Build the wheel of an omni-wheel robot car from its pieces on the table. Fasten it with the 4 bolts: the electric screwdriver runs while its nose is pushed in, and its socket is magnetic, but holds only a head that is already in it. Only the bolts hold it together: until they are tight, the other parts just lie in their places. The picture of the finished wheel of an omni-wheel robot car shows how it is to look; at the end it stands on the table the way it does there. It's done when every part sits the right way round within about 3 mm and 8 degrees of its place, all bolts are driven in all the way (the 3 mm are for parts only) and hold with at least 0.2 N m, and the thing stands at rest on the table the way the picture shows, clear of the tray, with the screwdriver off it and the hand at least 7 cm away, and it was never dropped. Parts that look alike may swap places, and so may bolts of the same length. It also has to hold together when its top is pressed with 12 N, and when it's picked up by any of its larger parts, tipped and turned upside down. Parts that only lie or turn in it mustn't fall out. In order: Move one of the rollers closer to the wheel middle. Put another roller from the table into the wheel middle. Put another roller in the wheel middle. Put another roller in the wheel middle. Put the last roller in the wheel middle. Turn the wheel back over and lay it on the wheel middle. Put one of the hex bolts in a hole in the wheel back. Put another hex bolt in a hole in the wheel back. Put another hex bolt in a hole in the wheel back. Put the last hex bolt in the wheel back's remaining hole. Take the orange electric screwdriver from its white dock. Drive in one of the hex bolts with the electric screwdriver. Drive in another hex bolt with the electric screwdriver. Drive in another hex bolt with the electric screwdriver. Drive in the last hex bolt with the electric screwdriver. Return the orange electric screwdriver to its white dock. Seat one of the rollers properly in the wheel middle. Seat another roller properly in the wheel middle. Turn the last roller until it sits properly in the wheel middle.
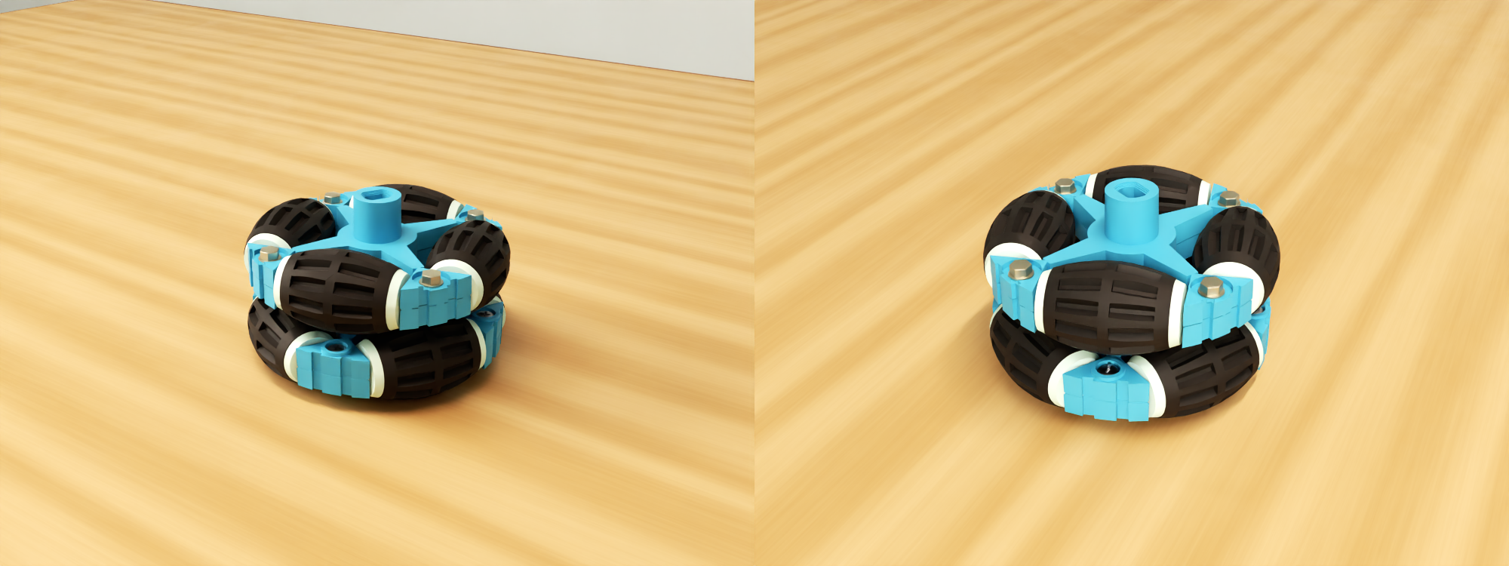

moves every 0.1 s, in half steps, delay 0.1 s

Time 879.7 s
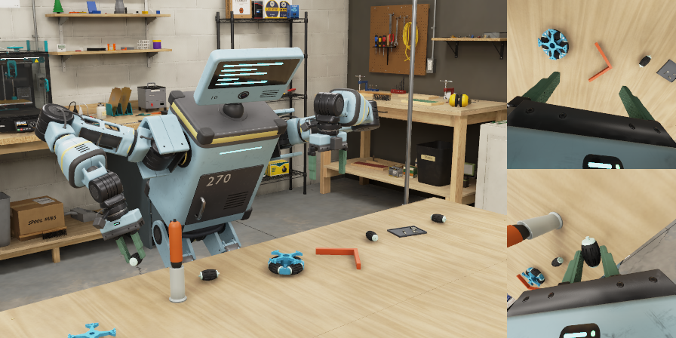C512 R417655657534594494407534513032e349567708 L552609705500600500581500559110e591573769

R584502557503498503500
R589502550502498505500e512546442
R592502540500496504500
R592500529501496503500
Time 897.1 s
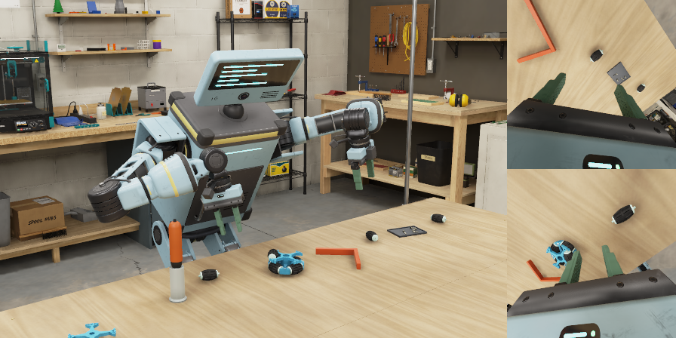C512 R479642673522597496403522512039e397614660 L589623737520597514551478583091e603574801

R421476465 L578530567503472477500
R425474467 L577528564503472477497e505518557
R432478470 L577528564503472477500
R442482472 L578526567502472477496
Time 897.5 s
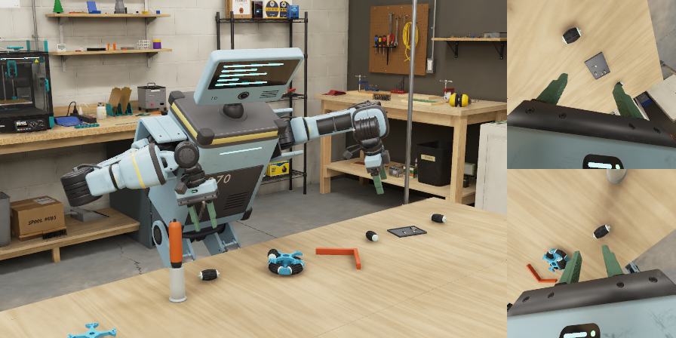C512 R462636666522597496403522512039e377605668 L607630752532592522527469591084e605579814

R455486478 L578528567500472476500
R465490485 L580528566499474473496
R482496492 L578526565499474473500e493518550
Re499496502 L577526564496474474497
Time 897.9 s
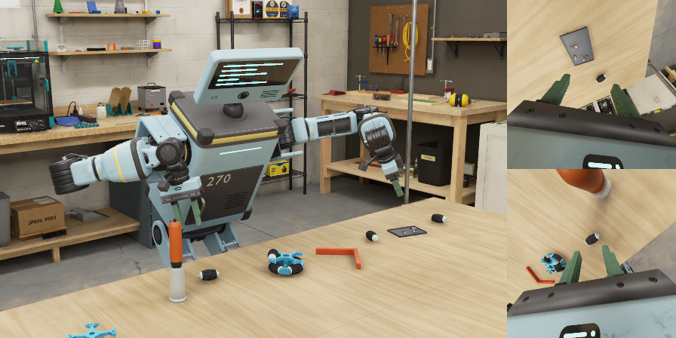C512 R453634661522598496403522512039e366599675 L624636767543585530501466594076e605585827

L578526565497476472500
L578528565497476472496
L580530566494478473500
L579526563494480473496
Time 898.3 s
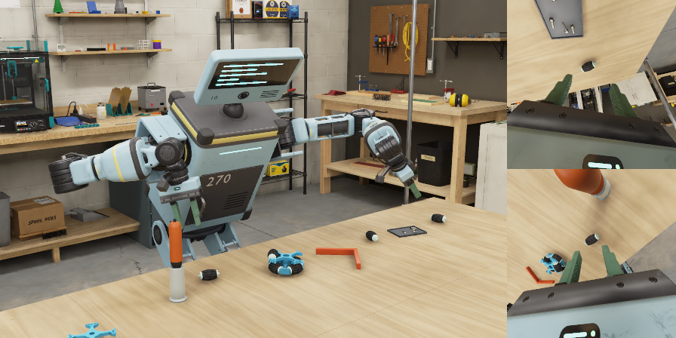C512 R453634661522598496403522512039e366599676 L641643781553576537476471593069e603589836

L577526564494480473500
L577528564494482473497
L575530563493484475500
L573534563493484477496
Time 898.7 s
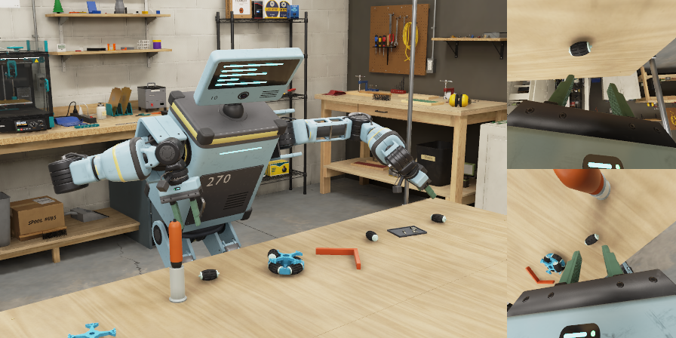C512 R452634661522598496403522512039e366599676 L659649796561567543458482589062e601593844

L572540560493486477500
L566544553494488480500
L553548543495492482500
L540548533496494485496e506504485
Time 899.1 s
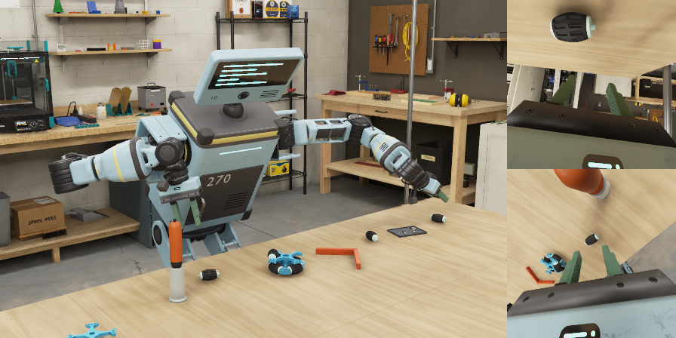C512 R453634661522598496403522512039e366599676 L674658809566559547446493584058e600596846

L529544524496496489500
L521536511497496492500
L508522506
L502506501498500499500
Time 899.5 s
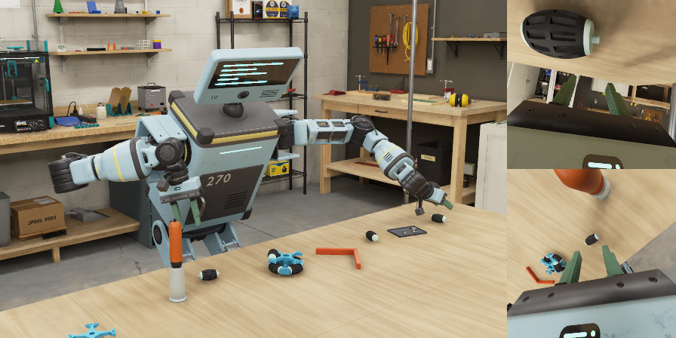C512 R453634661522598496403522512039e366599676 L680667814569554548443499582054e601598842

hold
hold
hold
hold
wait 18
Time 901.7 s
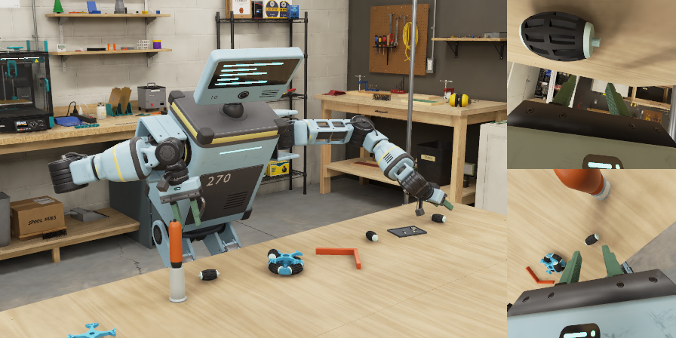C512 R453634661522598496403522512039e366599676 L680667814569555548443500582054e601598842

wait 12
L500496500497500501500
L498488499489496500500
L497482497479488502500
L494484493467480505500
L494488489458474506500
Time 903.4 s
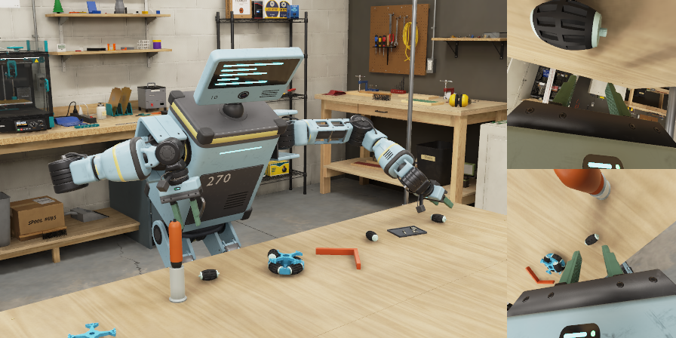C512 R453634661522598496403522512039e366599676 L679665813567559546440506580054e600597844

L491490485451468507500
L490492483448464508500
L489496480449460511500
L488500477451458513500
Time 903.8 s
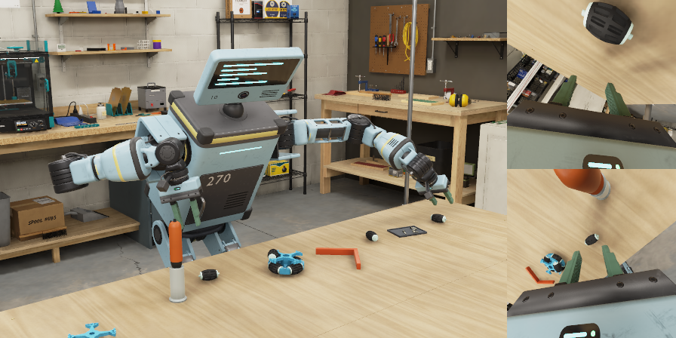C512 R453634661522598496403522512039e366599676 L678662810554576536423528557054e599596847

L489502475454456515500
L488504477457454518503
L488504477461452520500
L488504477464450521496
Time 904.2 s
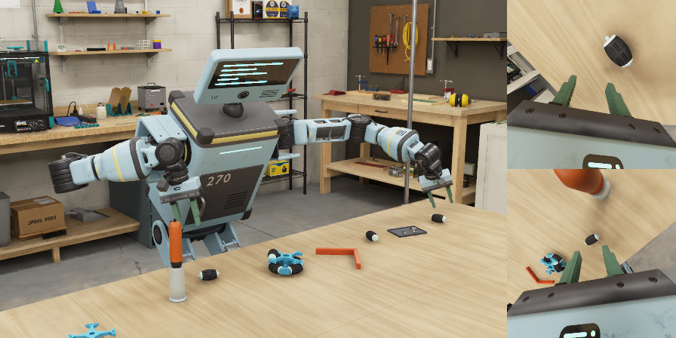C512 R452634661522598496403522512039e366599676 L675662805534592520406532515057e600595845

L486504476465450524500
L486506476469450526500e509494475
L485506478473448527500
L486506476476448529500
